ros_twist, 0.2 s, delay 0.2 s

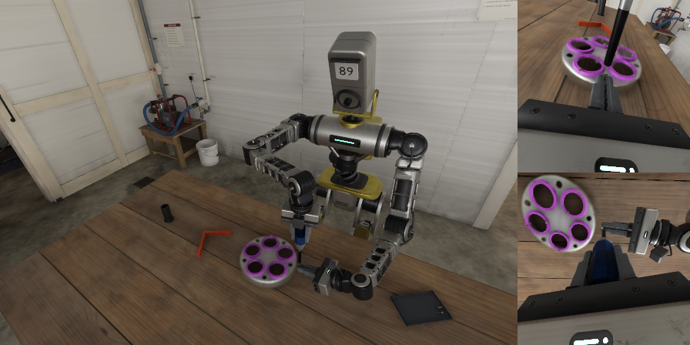R 484 -1 229, 0 0 -100, -25 97 0, 33. L 481 5 70, -3 -96 -28, -100 3 0, 2. Base. Camera 1021 246 854, -68 -50 -54, -55 83 -7

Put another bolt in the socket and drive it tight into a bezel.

right_twist: {linear: {x: 0.000, y: 0.002, z: 0.000}, angular: {x: 0.00, y: 0.00, z: 0.00}}
right_gripper: {position: 0.023}
left_twist: {linear: {x: -0.003, y: -0.001, z: 0.002}, angular: {x: -0.13, y: 0.01, z: 0.00}}
left_gripper: {position: 0.000}
cmd_vel: {linear: {x: 0.000, y: 0.000}, angular: {z: 0.00}}
